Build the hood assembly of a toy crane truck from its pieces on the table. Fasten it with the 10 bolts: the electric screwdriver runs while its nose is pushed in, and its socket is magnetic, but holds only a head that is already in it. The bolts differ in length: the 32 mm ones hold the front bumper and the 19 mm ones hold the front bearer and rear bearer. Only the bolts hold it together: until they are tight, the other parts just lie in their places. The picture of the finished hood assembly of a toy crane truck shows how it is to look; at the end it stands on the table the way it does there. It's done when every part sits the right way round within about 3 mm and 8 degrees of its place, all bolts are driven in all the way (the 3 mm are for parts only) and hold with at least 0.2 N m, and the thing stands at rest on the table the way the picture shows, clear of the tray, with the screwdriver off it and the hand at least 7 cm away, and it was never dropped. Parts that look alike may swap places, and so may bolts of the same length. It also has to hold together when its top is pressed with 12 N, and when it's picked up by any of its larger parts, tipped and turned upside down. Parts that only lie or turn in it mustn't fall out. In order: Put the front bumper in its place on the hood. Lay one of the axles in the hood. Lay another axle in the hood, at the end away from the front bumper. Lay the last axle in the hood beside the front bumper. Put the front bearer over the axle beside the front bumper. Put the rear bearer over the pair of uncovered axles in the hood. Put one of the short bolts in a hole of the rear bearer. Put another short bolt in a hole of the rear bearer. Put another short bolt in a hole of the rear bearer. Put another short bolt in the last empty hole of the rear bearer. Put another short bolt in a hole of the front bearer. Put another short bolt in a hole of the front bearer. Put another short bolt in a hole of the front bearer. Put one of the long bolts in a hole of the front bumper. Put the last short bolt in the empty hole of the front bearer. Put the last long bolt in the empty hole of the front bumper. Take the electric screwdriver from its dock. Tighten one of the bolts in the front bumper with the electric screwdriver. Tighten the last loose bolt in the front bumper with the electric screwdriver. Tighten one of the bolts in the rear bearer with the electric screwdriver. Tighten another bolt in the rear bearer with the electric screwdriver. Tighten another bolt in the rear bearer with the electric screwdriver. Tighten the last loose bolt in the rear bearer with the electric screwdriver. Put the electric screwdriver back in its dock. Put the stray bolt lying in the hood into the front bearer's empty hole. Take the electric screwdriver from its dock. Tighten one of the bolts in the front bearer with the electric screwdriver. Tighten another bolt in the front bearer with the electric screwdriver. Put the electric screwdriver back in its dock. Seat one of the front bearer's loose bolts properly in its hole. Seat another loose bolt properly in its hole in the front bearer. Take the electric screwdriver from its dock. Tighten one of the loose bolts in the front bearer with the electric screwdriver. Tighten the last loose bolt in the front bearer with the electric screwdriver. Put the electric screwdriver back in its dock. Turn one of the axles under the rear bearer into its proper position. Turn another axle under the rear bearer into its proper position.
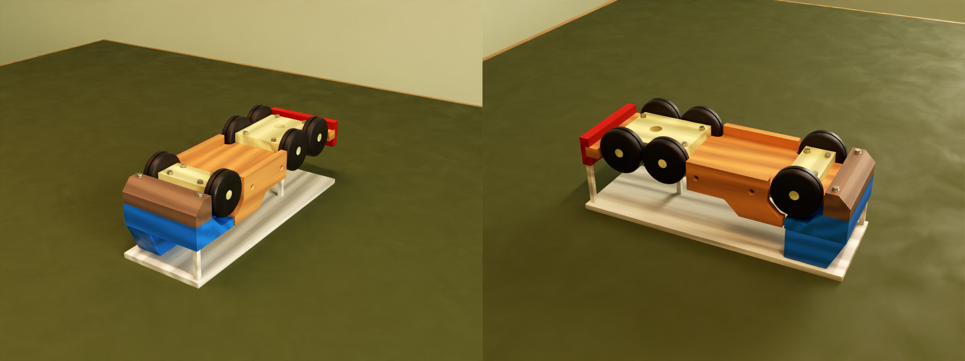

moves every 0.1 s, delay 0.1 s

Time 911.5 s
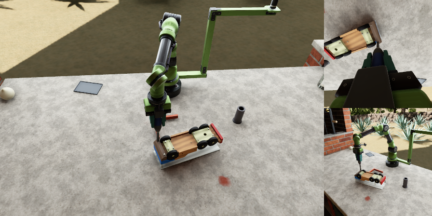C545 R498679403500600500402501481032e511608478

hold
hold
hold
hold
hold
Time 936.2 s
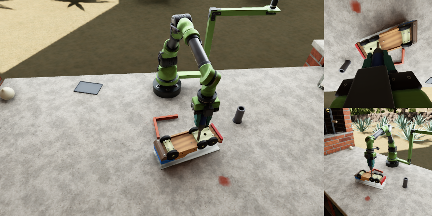C545 R542678404500600499402500481032e522609478

hold
R500507500
hold
hold
hold
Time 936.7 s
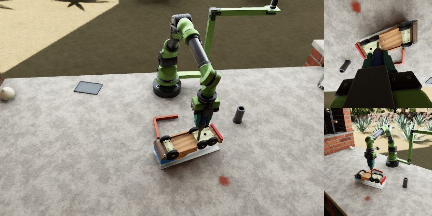C545 R542678404500600499402500481032e522609478

hold
hold
hold
R500507500
hold
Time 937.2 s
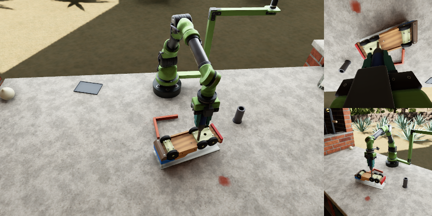C545 R542678404500600499402500481032e522609478

hold
hold
hold
hold
hold
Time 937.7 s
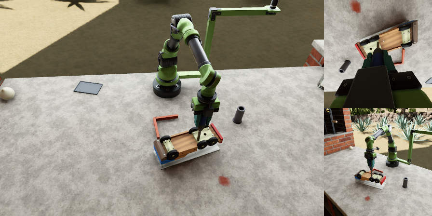C545 R542679404500600499402500481032e522609478

hold
R500507500
hold
hold
hold
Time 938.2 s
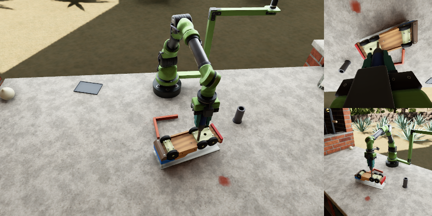C545 R542679404500600499402500481032e522609478

hold
hold
hold
hold
R500507500
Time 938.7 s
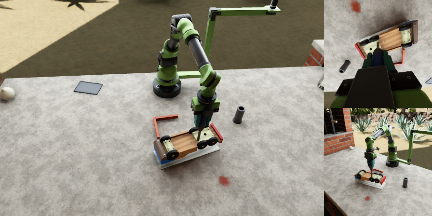C545 R542679404500600499402500481032e522609478

hold
hold
hold
hold
hold
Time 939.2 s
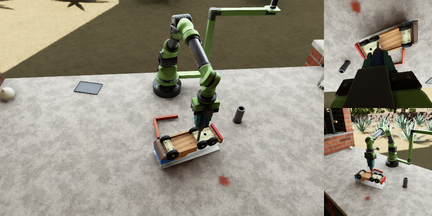C545 R542679404500600499402500481032e522609478

R500507500
hold
hold
R500507500
hold
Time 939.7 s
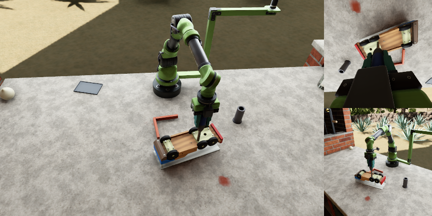C545 R542679404500600499402500481032e522609478

hold
hold
hold
hold
hold
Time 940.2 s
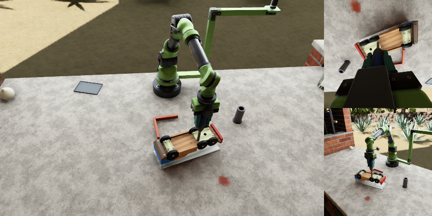C545 R542679404500600499402500480033e522609478

R500507500
hold
hold
hold
hold
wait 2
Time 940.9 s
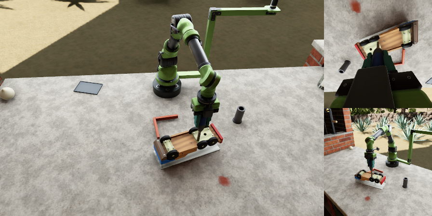C545 R542679404500600499402500481033e522609478

R500506500
R500504500
R500501500
R500498500500497500500
R500497500500496500500
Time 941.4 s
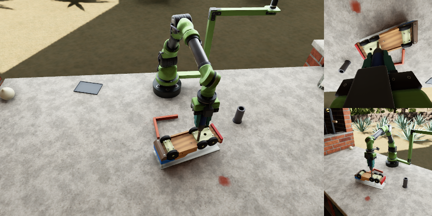C545 R542678404500600499402500479033e521609478

R500498500
R500497500
R500496500500503500500
R500495500500505500500
R500495500500501500500
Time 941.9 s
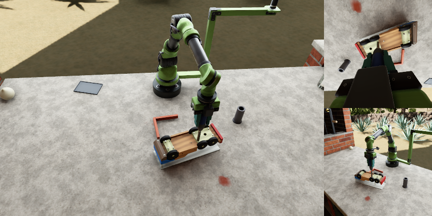C545 R542678404500600499402500480033e521609478

R500497500500496500500
hold
hold
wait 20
R500496500500501500500
R500491501500502500500
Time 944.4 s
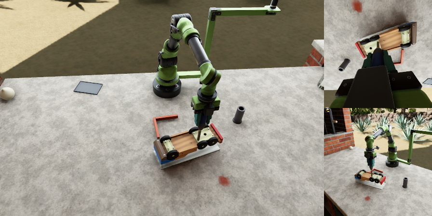C545 R542677404500600499403500478033e521609479

R505490507500502500500
R512491514500502500500
R519495522
R523497527
R523499527
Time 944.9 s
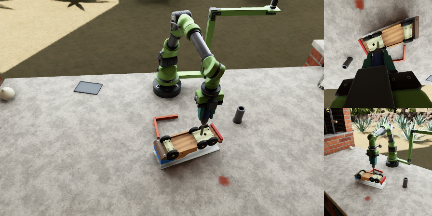C545 R548673411500600499402500481033e522606485

R521499524
R515502517
R507505508
R502504503
hold
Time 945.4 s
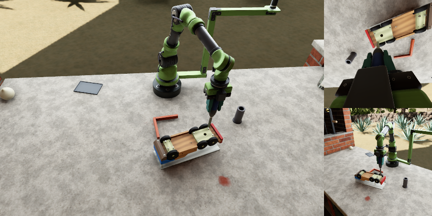C545 R556674420500600499402500481033e522604490

hold
hold
hold
hold
hold
hold
R500500500
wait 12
R500500499
R500503498
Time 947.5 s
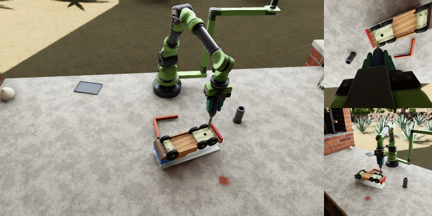C545 R556675420500600499402500481033e522604490

R500505498
R500506500
R500507500
R500507500
hold
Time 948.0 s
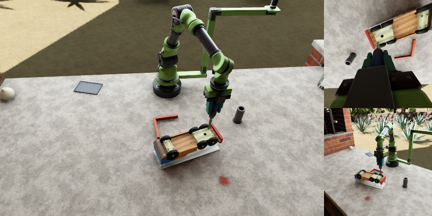C545 R556677419500600499402500481033e523604489

R500505501
R501506501
hold
hold
R502506501
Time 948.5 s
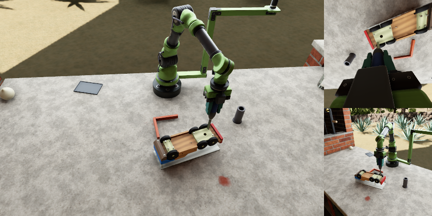C545 R555677419499600499402499481033e523605488

hold
hold
hold
hold
hold
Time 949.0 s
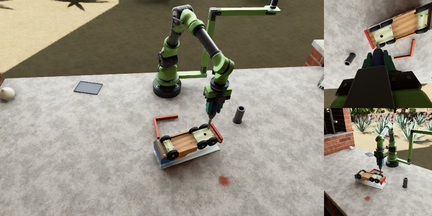C545 R556677419499600500402499481033e523605488

hold
hold
hold
hold
hold
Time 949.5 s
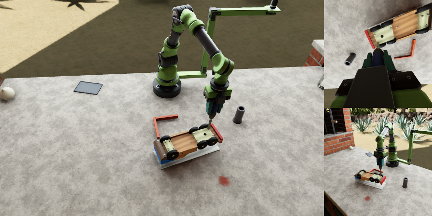C545 R556678419500600499402500481033e523605488

R499505500
R500506500
R500506500
R500506500
hold
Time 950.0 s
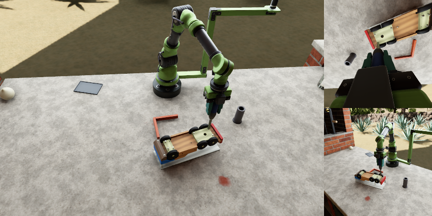C545 R556678419500600500402500481033e523605488

hold
R500506500
hold
R500507500
hold
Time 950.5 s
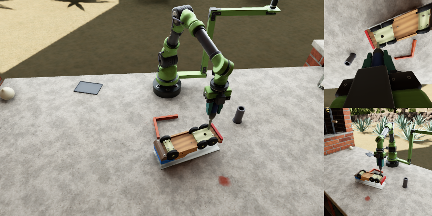C545 R556678419500600500402500481033e523605488

R499506500
hold
hold
R500506500
hold
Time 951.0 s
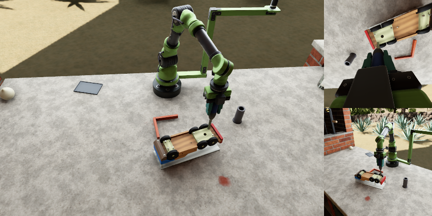C545 R556678419500600500402500481033e523605488

R500507500
hold
hold
hold
hold
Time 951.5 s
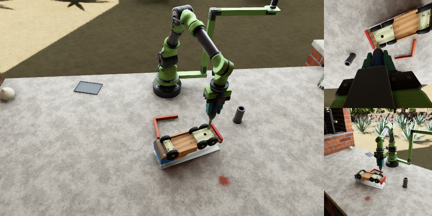C545 R556678419500600500402500481033e523605488

hold
hold
hold
hold
hold
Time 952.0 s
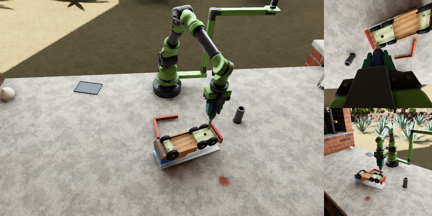C545 R556679419500600500402500481033e523605488

hold
R500507500
hold
R500506500
hold
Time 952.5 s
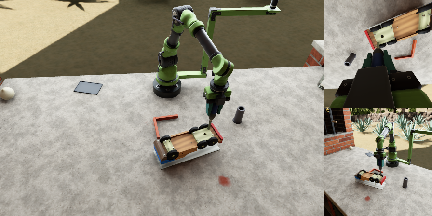C545 R556679419500600500402500481033e523605488

hold
R499506500
hold
hold
R500506500
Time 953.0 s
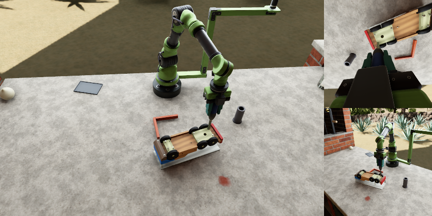C545 R556679419500600500402500481033e523605488

hold
R500507500
hold
R500506500
hold
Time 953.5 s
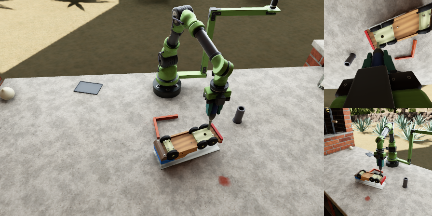C545 R556679419500600500402500481033e523605488

hold
hold
hold
hold
hold
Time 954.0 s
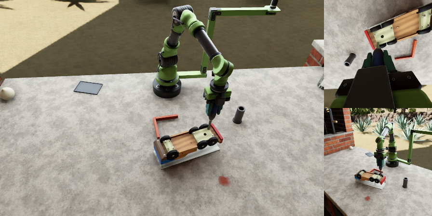C545 R556679419500600500402500481033e523605488

Re495500498
hold
R499506500
hold
hold
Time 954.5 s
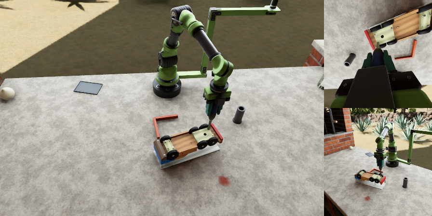C545 R556679419500600500402500480033e522605488

hold
R500507500
hold
hold
hold
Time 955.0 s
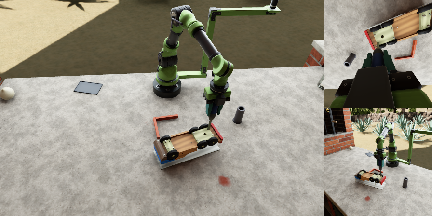C545 R556679419500600499402500481033e522605488

hold
hold
hold
hold
hold
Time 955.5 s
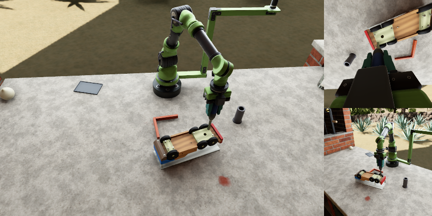C545 R556679419500600499402500481033e522605488

hold
R499505500
R499502500
R499499500500499500500
R500497500500496500500
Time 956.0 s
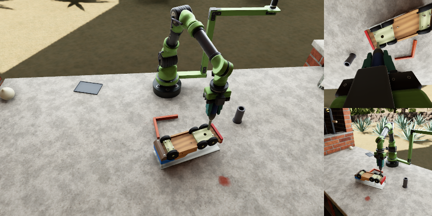C545 R556679419500600499402500481033e522605488

R500497500
R500497500
R500496500500502500500
R500495500500505500500
R500495500499503500500
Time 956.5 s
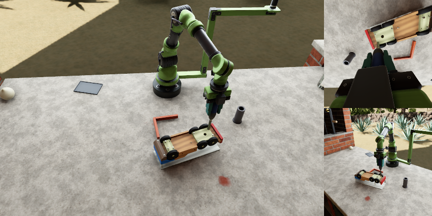C545 R556678419500600499402500478033e522605488

R500497500500498500500
R500498500500496500500
hold
hold
hold
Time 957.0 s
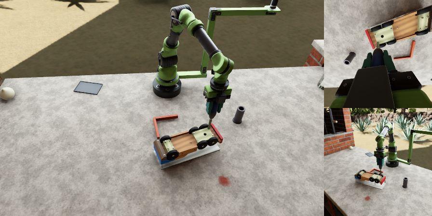C545 R556677419500600499403500478033e521604488

hold
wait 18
R500498500
R500495500500501500500
R497492499500502500500
R489490497500502500500
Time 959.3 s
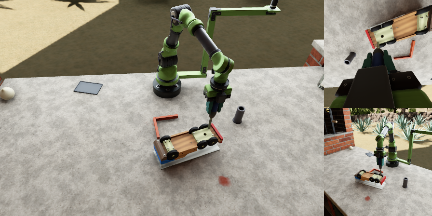C545 R556676419500600499402500478033e521604488

R480491493500502500500
R473495490
R471499489
R472501490
R477502492
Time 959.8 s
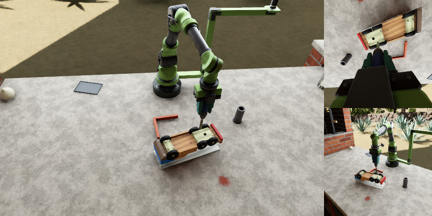C545 R544673415500600499402500481033e519604489

R487504496
R496505498
hold
hold
hold
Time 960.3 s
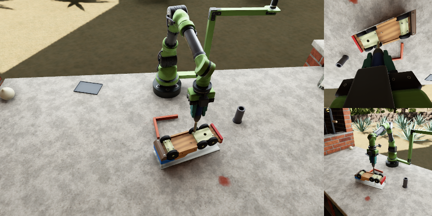C545 R539675413500600499402500481033e517604487

hold
hold
hold
hold
hold
R499499500
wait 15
R500501500
R500503499
R500505499
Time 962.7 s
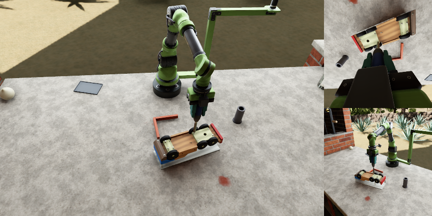C545 R539675413500600499402500481033e517604487

R499506500
R499507500
R500507500
R500506501
hold
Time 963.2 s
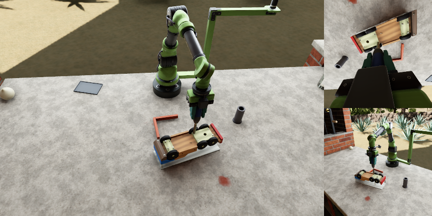C545 R538677413500600499402500481033e517604487

R500505500
R500506500
R500506500
R500506500
R500506500
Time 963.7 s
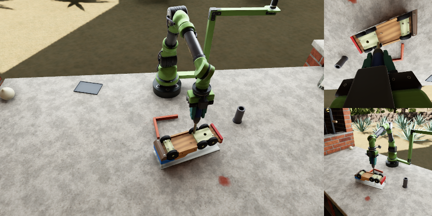C545 R538678413500600499402500481033e517605487

R500507500
hold
hold
hold
hold
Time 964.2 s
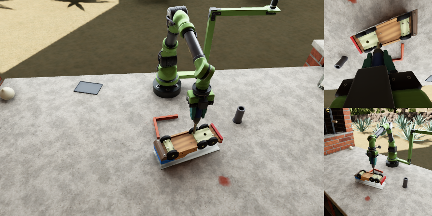C545 R539678413500600499402500481033e518605486

hold
hold
hold
R500507501
hold
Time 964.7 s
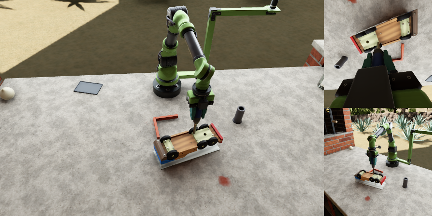C545 R539678413500600499402500481033e517605487

hold
R500506500
hold
R500506500
hold
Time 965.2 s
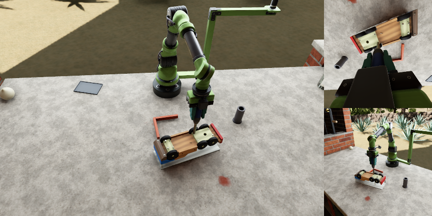C545 R538678413500600499402500481033e517605487

R500507500
hold
hold
R500507500
hold
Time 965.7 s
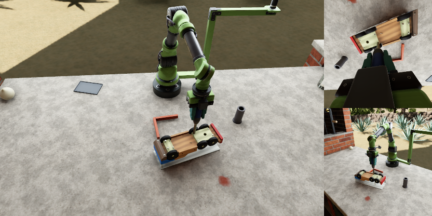C545 R539679413500600499402500481033e517605486

R500508500
hold
R500507500
hold
hold
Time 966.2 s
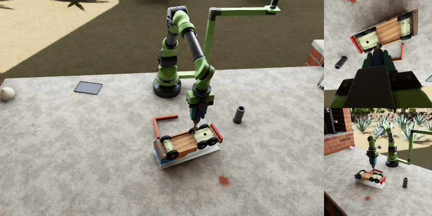C545 R539679413500600499402500481033e518605486

R500507500
hold
hold
R500507500
hold
